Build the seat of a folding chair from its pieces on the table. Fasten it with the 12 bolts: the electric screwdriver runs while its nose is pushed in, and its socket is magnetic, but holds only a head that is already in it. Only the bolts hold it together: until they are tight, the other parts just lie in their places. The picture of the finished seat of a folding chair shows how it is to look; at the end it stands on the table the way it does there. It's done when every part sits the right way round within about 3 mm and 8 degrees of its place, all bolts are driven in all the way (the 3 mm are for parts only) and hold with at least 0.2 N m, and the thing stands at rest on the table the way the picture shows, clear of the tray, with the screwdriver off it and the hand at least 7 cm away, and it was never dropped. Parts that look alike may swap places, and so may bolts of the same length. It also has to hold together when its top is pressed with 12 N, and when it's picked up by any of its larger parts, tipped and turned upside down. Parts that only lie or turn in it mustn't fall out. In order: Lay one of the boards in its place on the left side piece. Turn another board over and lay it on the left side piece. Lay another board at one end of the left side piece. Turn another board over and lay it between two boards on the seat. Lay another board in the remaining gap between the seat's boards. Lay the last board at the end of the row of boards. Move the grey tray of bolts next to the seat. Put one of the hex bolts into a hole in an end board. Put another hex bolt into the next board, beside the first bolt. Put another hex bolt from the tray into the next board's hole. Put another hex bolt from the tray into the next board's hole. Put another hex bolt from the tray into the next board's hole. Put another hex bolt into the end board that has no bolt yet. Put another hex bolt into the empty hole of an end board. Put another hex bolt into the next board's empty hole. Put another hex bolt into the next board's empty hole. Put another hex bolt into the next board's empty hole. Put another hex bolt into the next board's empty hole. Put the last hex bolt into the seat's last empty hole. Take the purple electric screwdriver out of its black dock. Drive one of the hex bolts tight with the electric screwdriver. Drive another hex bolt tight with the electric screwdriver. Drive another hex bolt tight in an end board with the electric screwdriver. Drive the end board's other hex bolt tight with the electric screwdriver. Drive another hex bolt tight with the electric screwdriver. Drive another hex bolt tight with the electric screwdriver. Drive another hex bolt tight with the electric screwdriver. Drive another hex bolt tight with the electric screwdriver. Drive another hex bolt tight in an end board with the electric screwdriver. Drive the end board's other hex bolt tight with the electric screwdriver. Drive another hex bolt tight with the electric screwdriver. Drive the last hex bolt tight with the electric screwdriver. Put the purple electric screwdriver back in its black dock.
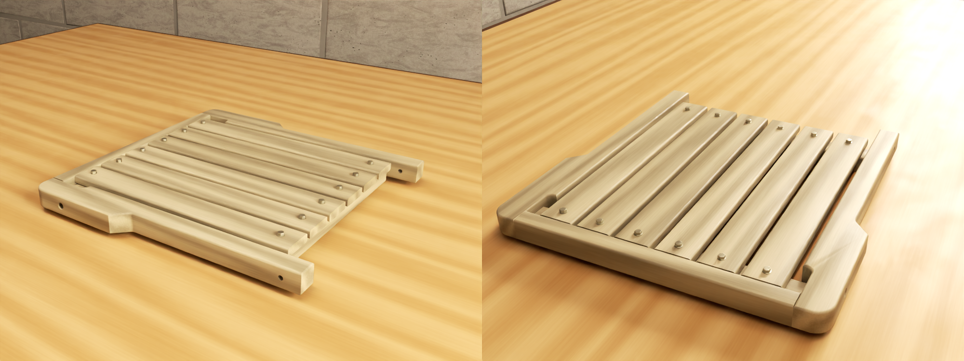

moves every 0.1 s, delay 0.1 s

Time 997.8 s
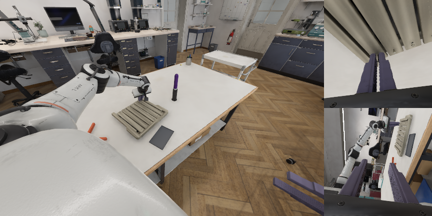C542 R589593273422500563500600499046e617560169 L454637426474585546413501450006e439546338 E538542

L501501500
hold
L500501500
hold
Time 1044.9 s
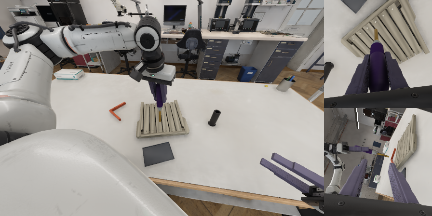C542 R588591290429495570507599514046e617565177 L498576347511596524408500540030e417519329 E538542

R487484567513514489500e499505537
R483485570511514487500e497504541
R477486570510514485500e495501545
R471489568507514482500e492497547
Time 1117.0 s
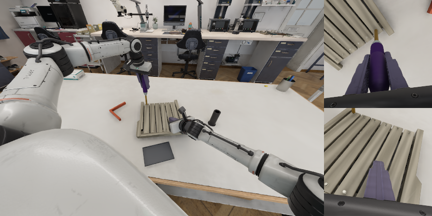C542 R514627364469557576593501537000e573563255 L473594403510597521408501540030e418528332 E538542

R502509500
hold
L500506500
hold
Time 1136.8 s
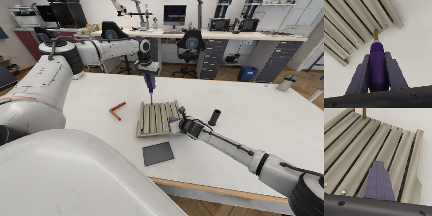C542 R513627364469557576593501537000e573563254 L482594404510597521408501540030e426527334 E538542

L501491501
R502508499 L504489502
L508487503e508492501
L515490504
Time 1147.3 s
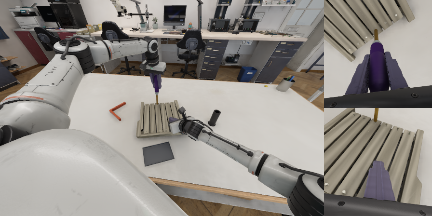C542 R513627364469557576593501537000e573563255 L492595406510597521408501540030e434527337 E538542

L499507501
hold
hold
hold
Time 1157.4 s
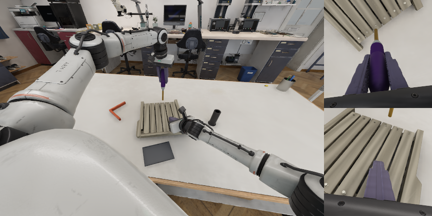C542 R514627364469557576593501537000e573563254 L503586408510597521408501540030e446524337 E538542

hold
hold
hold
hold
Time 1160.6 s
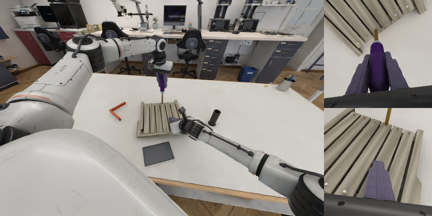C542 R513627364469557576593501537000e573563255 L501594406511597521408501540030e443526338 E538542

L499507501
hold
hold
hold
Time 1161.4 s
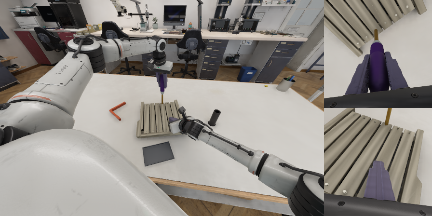C542 R513627364469557576593501537000e573563255 L501594407511597521408502540030e443527338 E538542

L499507501
hold
L499507501
hold
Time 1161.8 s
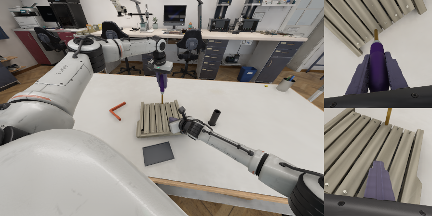C542 R513627364469557576593501537000e573563255 L501594407511597521408502540030e443527338 E538542

L499507500
hold
L499507501
hold
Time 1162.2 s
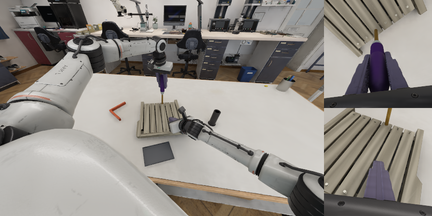C542 R513627364469557576593501537000e573563255 L501594406511597521408501540030e443527338 E538542

L500508501
hold
hold
hold
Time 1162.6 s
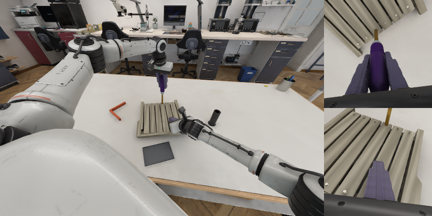C542 R513627364469557576593501537000e573563255 L502595406510597521408501540030e443527338 E538542

hold
hold
L499507501
hold
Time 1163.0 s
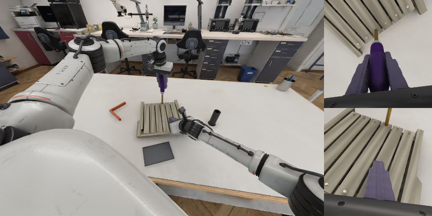C542 R513627364469557576593501537000e573563255 L501595406510597521408501540030e443527338 E538542

L499508501
hold
hold
R502508500
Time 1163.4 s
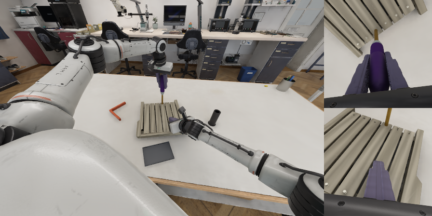C542 R513627364469557576593501537000e573563255 L501595406511597521408501540030e443527338 E538542

hold
hold
hold
L499508501
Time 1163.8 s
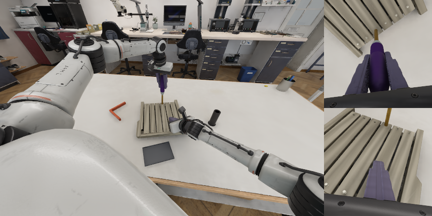C542 R513627364469557576593501537000e573563255 L501595406511597521408501540030e443527338 E538542

hold
hold
R502509499
hold
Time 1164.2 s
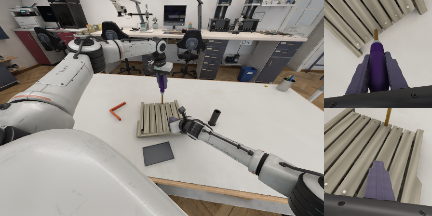C542 R514627364469557576593501537000e573563255 L501595406511597521408501540030e443527338 E538542

R502508499
hold
hold
hold
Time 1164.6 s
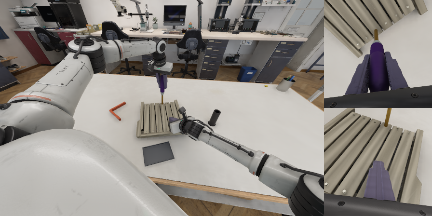C542 R514627364469557576593501537000e573563255 L501595406511597521408501540030e443527338 E538542

hold
hold
hold
R502509500
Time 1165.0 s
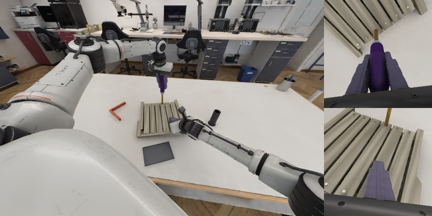C542 R513627364469557576593501537000e573563255 L501595406511597521408501540030e443527338 E538542

hold
hold
R502508499
L499505501
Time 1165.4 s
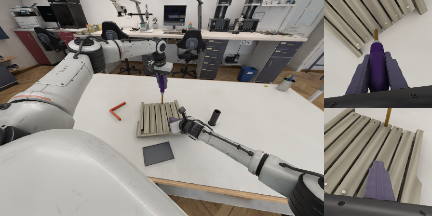C542 R514627364469556576593501537000e573563255 L501595406511597521408501540030e443527338 E538542

L499500501
R502509499 L499497501
R502509499 L500497500
L500494500
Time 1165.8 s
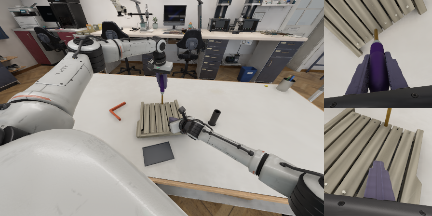C542 R513627364469557576593501537000e573563254 L501594406511597521408502540030e443527338 E538542

L500491500
R502508499 L501489500
L504488502
L509488504
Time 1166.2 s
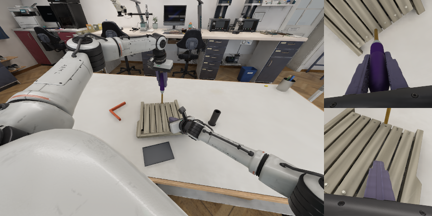C542 R514627364469557576593501537000e573563254 L501591406510597521408501540030e443526338 E538542

L516491505
L519495505
L516498504
L511499504
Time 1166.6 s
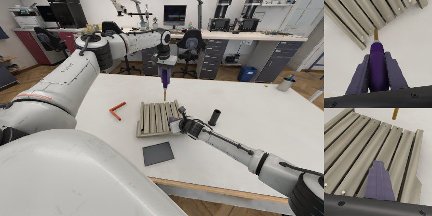C542 R513627364469557576593501537000e573563255 L507587408510597520408501540030e451525338 E538542

L508499503
L506500502
L504500502
hold
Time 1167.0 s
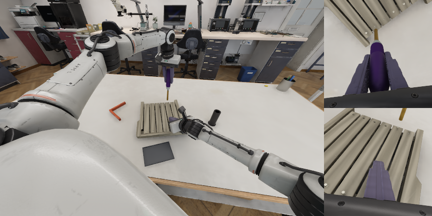C542 R514627364469557576593501537000e573563255 L511587409510597520408501540030e456525338 E538542

hold
hold
hold
hold
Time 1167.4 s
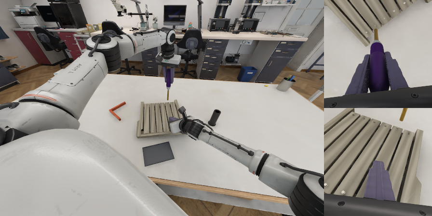C542 R514627364469557576593501537000e573563254 L512587409510597521408501540030e457525338 E538542

hold
hold
hold
hold
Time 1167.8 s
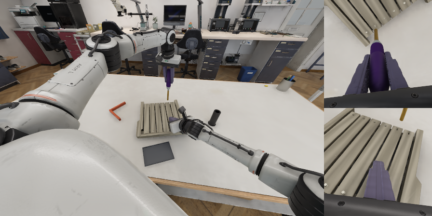C542 R514627364469557576593501537000e573563254 L512587409510597521408501540030e457525338 E538542

hold
hold
L501500500
hold
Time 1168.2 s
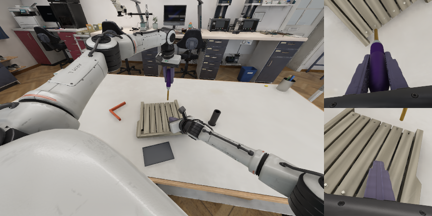C542 R514627364469557576593501537000e573563255 L512587409510597521408501540030e457525338 E538542

hold
hold
R501508498
hold
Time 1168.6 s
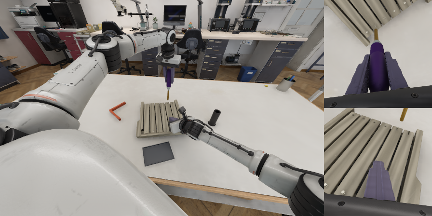C542 R514627364469557576593501537000e573563254 L512587409510597521408501540030e457525338 E538542

hold
hold
hold
hold
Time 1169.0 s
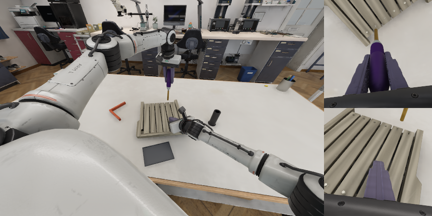C542 R513627364469557576593501537000e573563254 L512587409510597521408501540030e457525338 E538542

hold
hold
hold
hold
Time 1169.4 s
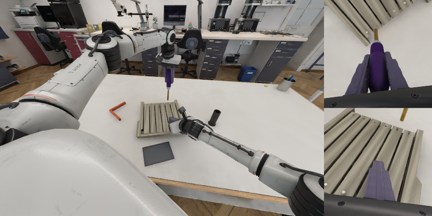C542 R513627364469556576593501537000e573563254 L512587409510597521408501540030e457525337 E538542

hold
hold
hold
hold
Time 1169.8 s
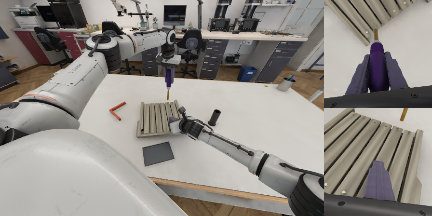C542 R513627364469557576593501537000e573563254 L512587409510597521408501540030e457525337 E538542

hold
hold
hold
hold
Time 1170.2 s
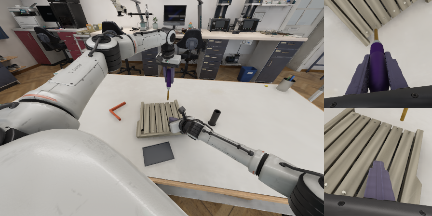C542 R513627364469557576593501537000e573563254 L512587409510597521408501540030e457525338 E538542

hold
hold
hold
hold
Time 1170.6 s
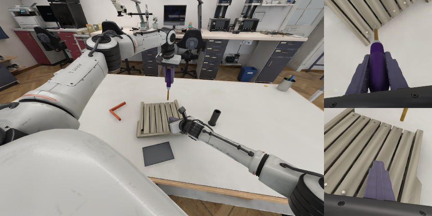C542 R513627364469556576593501537000e573563254 L512587409510597521408501540030e457525337 E538542

hold
hold
hold
hold
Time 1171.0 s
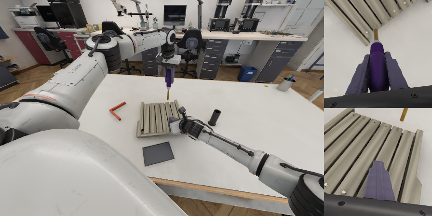C542 R513627364469557576593501537000e573563254 L512587409510597521408501540030e457525337 E538542

hold
hold
hold
hold
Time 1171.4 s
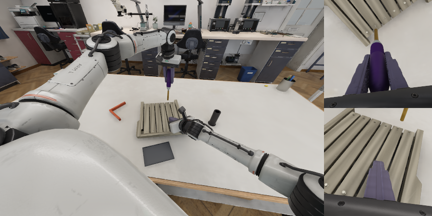C542 R513627364469557576593501537000e573563255 L512587409510597521408501540030e457525338 E538542

hold
hold
hold
hold
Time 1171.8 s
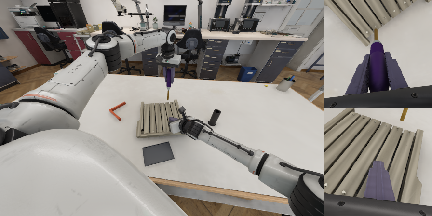C542 R513627364469557576593501537000e573563254 L512587409510597521408501540030e457525338 E538542

hold
hold
hold
hold
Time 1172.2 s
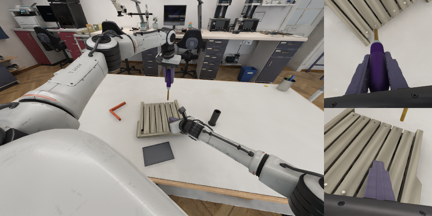C542 R513627364469557576593501537000e573563254 L512587409510597521408501540030e457525338 E538542

hold
hold
hold
L499502499
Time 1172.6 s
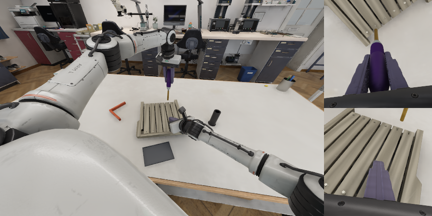C542 R513627364469557576593501537000e573563254 L512587409510597521408501540030e457525337 E538542

L499507497500500501500e495498500
L499510496
L499508496
L499506498500500500500
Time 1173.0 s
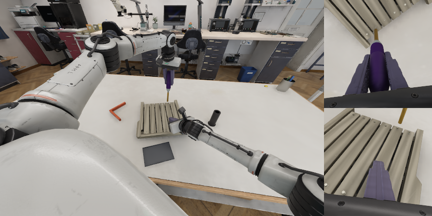C542 R513628364469557576593501537000e573563254 L512590408509597521408500540030e455526338 E538542

L500504499
L500504500
L500504500
R502509499 L500503501
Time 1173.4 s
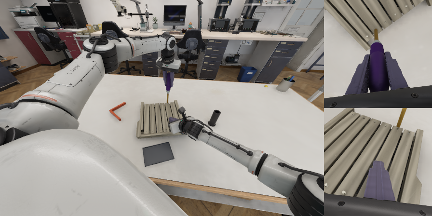C542 R513628364469557576593501537000e573563255 L511592407509597521408500540030e454526338 E538542

L501502501
L501503500
R502508498 L500504500
R502509498 L500505501500500500500
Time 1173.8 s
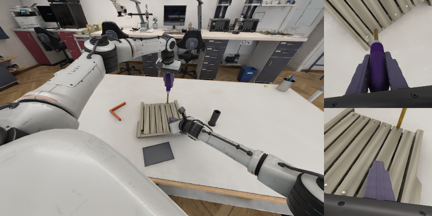C542 R513628364469557576593501537000e572563255 L511593407509597521408500540030e454527338 E538542

L500506501
L500507500
L500508500
L500508501
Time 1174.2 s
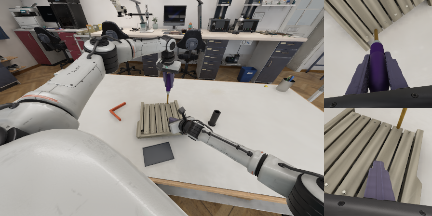C542 R513628364469557576593501537000e573564255 L512594407509597522408500540030e454527338 E538542

L500508501
L500508501
L500508501
hold
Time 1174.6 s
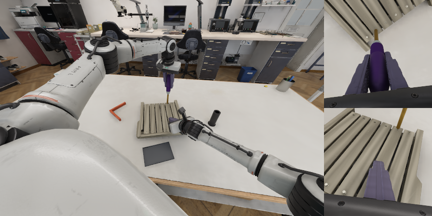C542 R513628364469557576593501537000e573564255 L512594407509597522408499540030e454527338 E538542

hold
hold
L500507500
hold
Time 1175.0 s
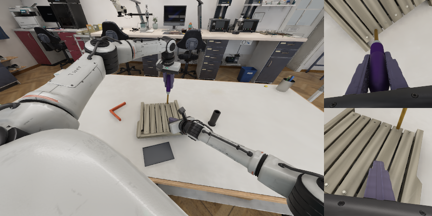C542 R513628364469557576593501537000e573564255 L512595407509597522408500540030e454528338 E538542

hold
R502508499
L500507501
hold
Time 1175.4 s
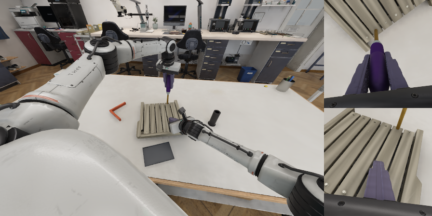C542 R514628364469556576593501537000e573564254 L512595407509597522408499540030e454528338 E538542

hold
hold
L500507501
R502509500
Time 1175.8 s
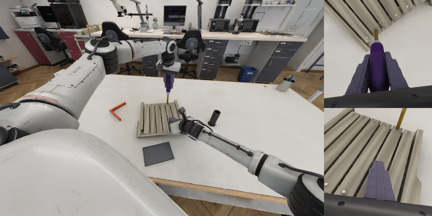C542 R514628364469557576593501537000e573564255 L512595407509597522408499540030e454528338 E538542

L500507501
R502509499
hold
L500507501
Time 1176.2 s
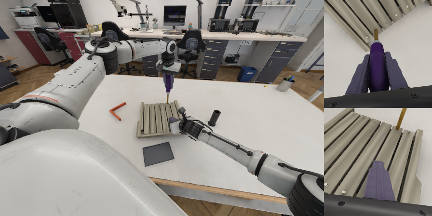C542 R514628364469557576593501537000e573564255 L512595407509597522408500540030e454528338 E538542

hold
hold
L500507501
hold
